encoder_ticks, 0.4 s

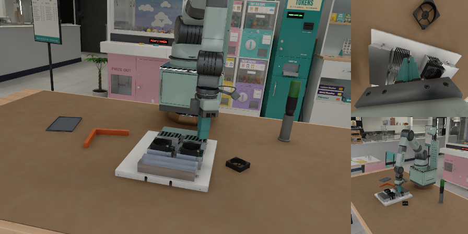R joints -23 44 -6 122 17 14 66, 377 94 87, 0 0 -100, 90 44 1, 5. Camera 1210 152 428, -93 -17 -33, -20 98 7
1784,2553,1980,3436,2245,2208,2799,5

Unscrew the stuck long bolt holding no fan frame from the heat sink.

1788,2553,1985,3435,2230,2210,2780,0
